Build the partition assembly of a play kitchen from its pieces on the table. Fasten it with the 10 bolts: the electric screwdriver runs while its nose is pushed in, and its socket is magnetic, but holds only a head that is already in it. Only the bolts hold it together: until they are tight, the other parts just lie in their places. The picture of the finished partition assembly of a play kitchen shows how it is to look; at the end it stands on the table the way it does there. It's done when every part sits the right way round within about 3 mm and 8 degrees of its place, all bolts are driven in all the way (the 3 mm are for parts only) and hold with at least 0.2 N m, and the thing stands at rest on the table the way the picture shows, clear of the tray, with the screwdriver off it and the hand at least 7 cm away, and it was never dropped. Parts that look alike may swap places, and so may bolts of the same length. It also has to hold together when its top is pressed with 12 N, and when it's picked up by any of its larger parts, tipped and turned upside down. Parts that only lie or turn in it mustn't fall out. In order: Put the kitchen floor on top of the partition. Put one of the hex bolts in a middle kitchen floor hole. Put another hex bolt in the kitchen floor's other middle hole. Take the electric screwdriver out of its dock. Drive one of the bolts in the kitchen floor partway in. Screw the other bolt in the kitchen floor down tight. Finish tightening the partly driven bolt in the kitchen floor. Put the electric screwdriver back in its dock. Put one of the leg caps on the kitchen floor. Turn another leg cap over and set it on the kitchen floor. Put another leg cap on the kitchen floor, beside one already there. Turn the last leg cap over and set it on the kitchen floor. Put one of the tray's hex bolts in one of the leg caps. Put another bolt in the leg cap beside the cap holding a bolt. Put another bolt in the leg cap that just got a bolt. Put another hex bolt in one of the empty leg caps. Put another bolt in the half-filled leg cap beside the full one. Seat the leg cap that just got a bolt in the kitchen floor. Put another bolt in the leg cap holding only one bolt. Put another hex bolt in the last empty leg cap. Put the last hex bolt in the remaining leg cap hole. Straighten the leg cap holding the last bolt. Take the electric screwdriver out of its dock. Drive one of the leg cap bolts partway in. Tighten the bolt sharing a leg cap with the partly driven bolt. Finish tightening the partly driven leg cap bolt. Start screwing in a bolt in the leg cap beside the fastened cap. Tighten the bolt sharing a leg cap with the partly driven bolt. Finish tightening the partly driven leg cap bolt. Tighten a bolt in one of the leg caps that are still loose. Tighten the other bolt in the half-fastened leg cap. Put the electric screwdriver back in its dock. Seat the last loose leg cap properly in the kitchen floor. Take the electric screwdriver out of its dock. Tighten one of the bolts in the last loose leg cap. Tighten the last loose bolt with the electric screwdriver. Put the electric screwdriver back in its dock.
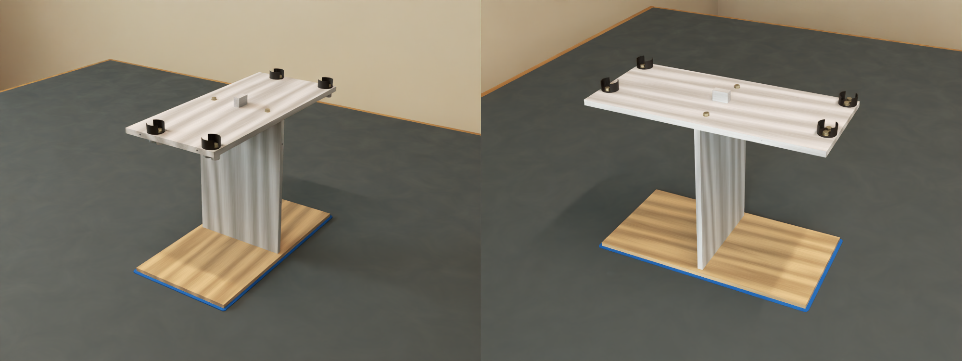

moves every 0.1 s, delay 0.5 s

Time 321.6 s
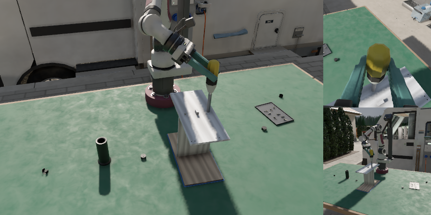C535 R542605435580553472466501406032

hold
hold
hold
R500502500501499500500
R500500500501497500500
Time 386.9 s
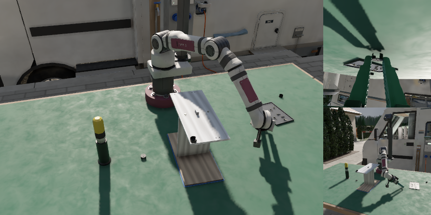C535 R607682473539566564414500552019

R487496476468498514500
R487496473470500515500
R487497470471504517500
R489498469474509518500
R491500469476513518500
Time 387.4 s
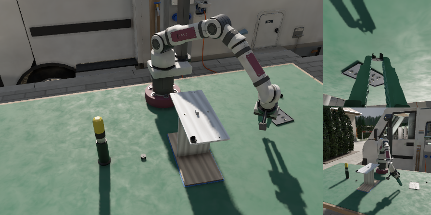C535 R602677467521592534411503546019

R492504473479516518500
R494507478482516515500
R496511485486514511500
R497514492490510507500
R498515496495505504500
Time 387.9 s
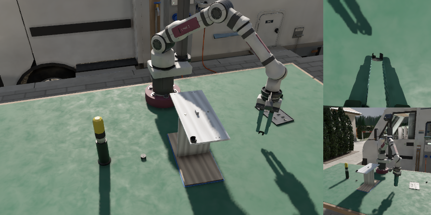C535 R596676453496599488413503549019

R499513498498502501500
R500509500
R500506500500500500500
R500504500
R500503500
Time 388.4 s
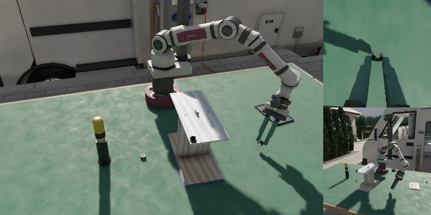C535 R593681443466587465429500570019

hold
hold
hold
hold
hold
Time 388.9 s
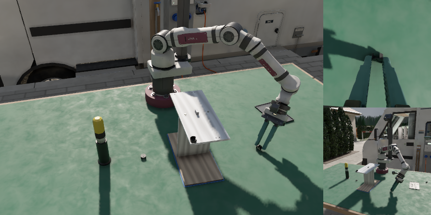C535 R593685443465587465429501571019

hold
hold
hold
hold
R500501500
R500502500
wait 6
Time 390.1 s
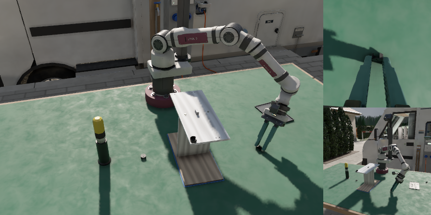C535 R593686443465587465429501571019

hold
hold
R500501500500500500515
R500501500500500500510
hold
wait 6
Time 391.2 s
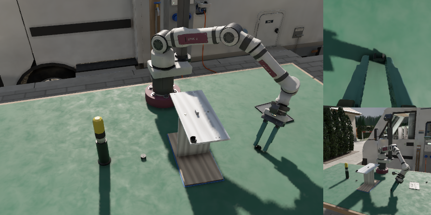C535 R593686443465587465429501571029

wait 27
R500500500502500497500
R499500500505500494500
R498500500510500491500
R498500499514500487500
R497501498517500483500
R497500498520500481500
R497500499521501479500
R497500499520501479500
R498499498518500481500
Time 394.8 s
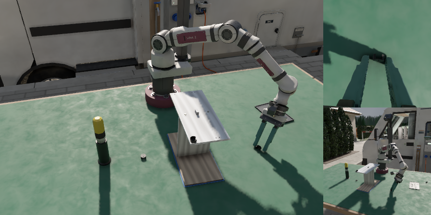C535 R593686443472592472429501571029

R498499499516500484500
R499500499512500488500
R500500499507500492500
R500500500504500496500
hold
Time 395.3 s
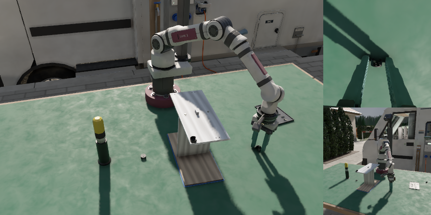C535 R591686442510599509430500571029

hold
hold
hold
hold
hold
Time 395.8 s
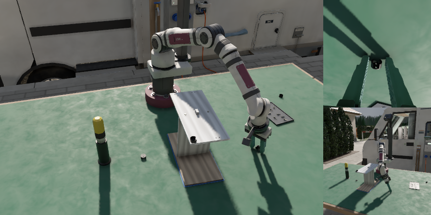C535 R591686442525594524430500571029

hold
hold
hold
hold
R501500500499500500500
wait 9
R500500500500500500471
hold
hold
hold
hold
hold
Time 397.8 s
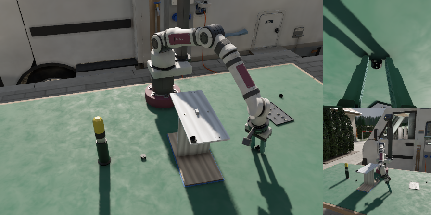C535 R591686442525594524430501571029

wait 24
R500498500
R500496500
R499491500499500501500
R499485500498498502500
R496476500495495506500
R492468500492492511500
R487461502488489517500
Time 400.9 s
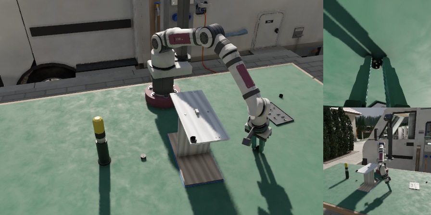C535 R591685442525594524430501571019

R481456504485486522500
R475454506484484525500
R470455507483485527500
R465457508483489528500
R461458510483493529500
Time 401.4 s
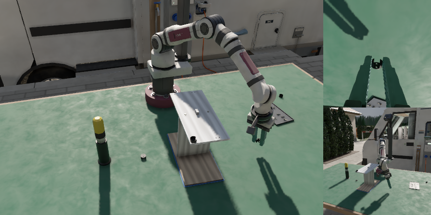C535 R589673442513598516424499565019

R457461514483499529500
R454466518482504528500
R453470520481510526500
R453473521479514525500
R454477522477518523500
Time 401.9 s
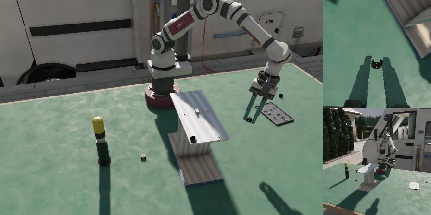C535 R575652445473595486414483548018

R456481523475520520500
R459486523474521517500
R465492521475521514500
R473499518478519512500
R481507513482515509500
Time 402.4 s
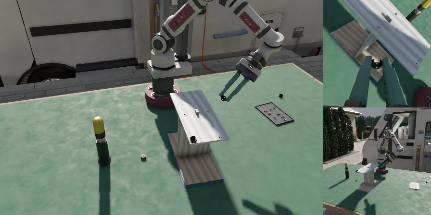C535 R551634454432563463432465565018

R489512508487510506500
R495513504493506502500
R498511502
R499508501
R500505500500500500500
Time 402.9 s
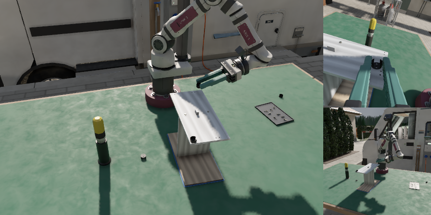C535 R531628465407525472469488594018

hold
hold
hold
hold
hold
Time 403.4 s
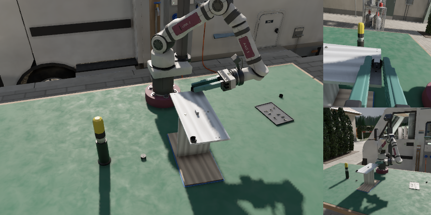C535 R528634467404517479479499598018

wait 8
R500501500
R500502500
R500502500
R500502500
hold
hold
hold
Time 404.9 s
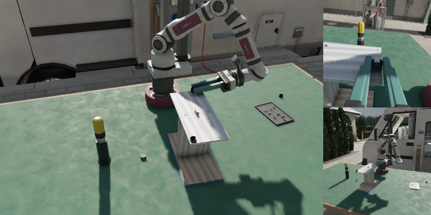C535 R528635467404517479479499598018

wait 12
R500501500
hold
hold
hold
hold
hold
